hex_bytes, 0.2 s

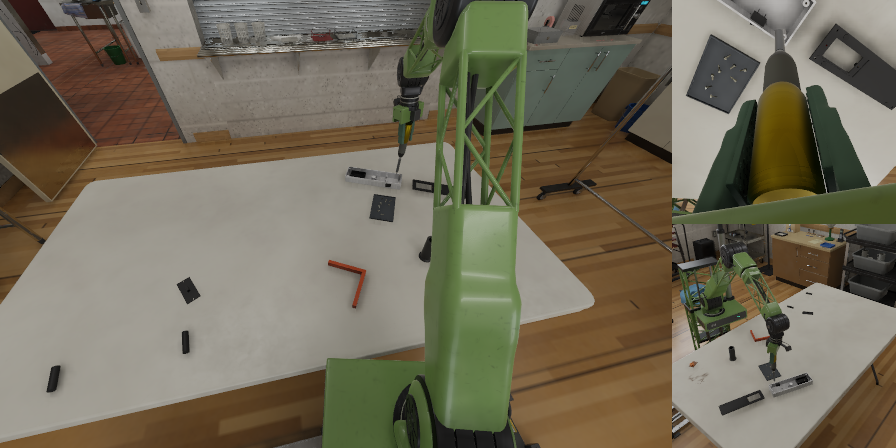R 270 521 906, 7 99 -11, 81 0 58, 35. Base. Head 2 48. Camera 747, 0 74 67, 100 0 0

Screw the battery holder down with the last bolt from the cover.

9D56B17878227FC8FBFD6800800800800800
